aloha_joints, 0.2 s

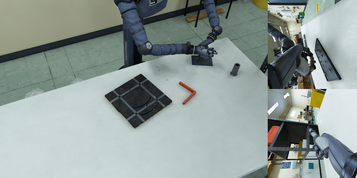R joints 49 9 -95 78 117 46 60, 561 163 195, 33 88 35, 91 -20 -36, 0, tips 66 95 80, 21 38 72, 5 32 64, -11 30 63, -29 43 73. L joints 25 51 -53 89 -59 48 23, 476 161 41, 62 -51 -60, 64 77 1, 0, tips 18 -40 107, 21 -52 108, 7 -45 63, -10 -43 56, -22 -42 51. Torso joints 739. Base. Camera 1246 -1119 1369, -49 41 -77, 64 77 0
[0.431, 0.885, -0.929, 1.548, -1.024, 0.836, 0.408, 0.00, 0.018, -0.040, 0.107, 0.021, -0.052, 0.108, 0.007, -0.045, 0.063, -0.010, -0.043, 0.056, -0.022, -0.042, 0.051, 0.852, 0.164, -1.665, 1.356, 2.038, 0.806, 1.049, 0.00, 0.066, 0.095, 0.080, 0.021, 0.038, 0.072, 0.005, 0.032, 0.064, -0.011, 0.030, 0.063, -0.029, 0.043, 0.073, 0.739, 0.000, 0.000, 0.000]

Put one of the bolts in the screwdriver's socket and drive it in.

[0.418, 0.886, -0.925, 1.542, -1.018, 0.838, 0.390, 0.01, 0.019, -0.044, 0.105, 0.020, -0.049, 0.106, 0.007, -0.045, 0.064, -0.010, -0.043, 0.057, -0.022, -0.042, 0.051, 0.853, 0.166, -1.663, 1.362, 2.051, 0.805, 1.039, 0.00, 0.064, 0.096, 0.080, 0.021, 0.038, 0.069, 0.005, 0.034, 0.061, -0.011, 0.032, 0.060, -0.029, 0.043, 0.072, 0.739, 0.000, 0.000, 0.000]
